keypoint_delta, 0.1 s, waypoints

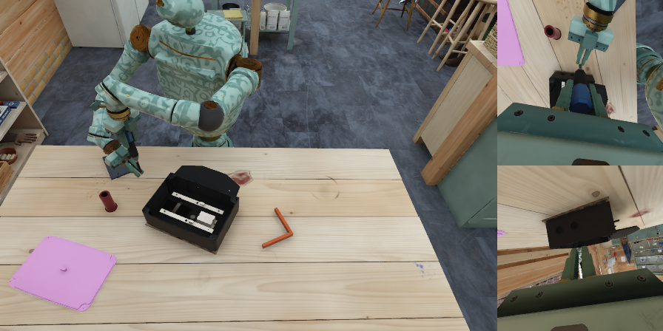R -391 951 764, 73 48 -48, 54 1 84, 8. L -380 768 756, -1 100 1, 48 0 87, 27. Base. Camera 1083, 3 76 65, 100 -4 0

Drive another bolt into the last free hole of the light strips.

R470480520497500496503500504 L560500461482500477518500519 B500500500
